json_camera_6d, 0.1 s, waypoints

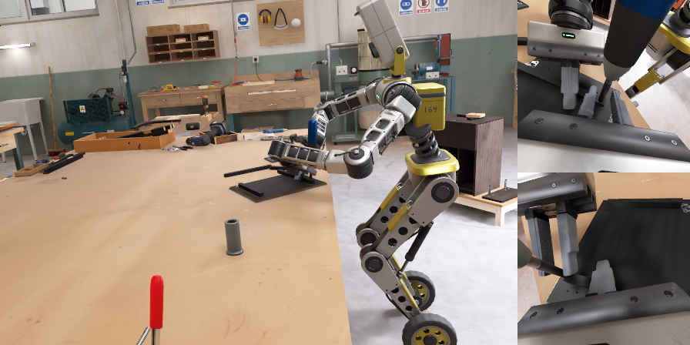R 152 24 1783, -41 77 -49, -83 -8 55, 0. L 195 -3 1741, 61 35 71, 71 14 -69, 26. Base. Camera 521, -8 -96 -26
{"right": {"position": [0.152, 0.024, 1.783], "rotation": [-0.383, -0.636, -0.670, -0.828, -0.084, 0.554], "gripper": 0.000}, "left": {"position": [0.195, -0.003, 1.741], "rotation": [0.338, -0.926, 0.167, 0.714, 0.137, -0.686], "gripper": 0.026}, "base": [0.000, 0.000, 0.000]}

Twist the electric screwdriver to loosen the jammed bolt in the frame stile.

{"right": {"position": [0.155, 0.044, 1.793], "rotation": [-0.414, -0.600, -0.684, -0.822, -0.077, 0.565], "gripper": 0.000}, "left": {"position": [0.195, -0.001, 1.741], "rotation": [0.331, -0.928, 0.173, 0.723, 0.132, -0.678], "gripper": 0.018}, "base": [0.000, 0.000, 0.000]}
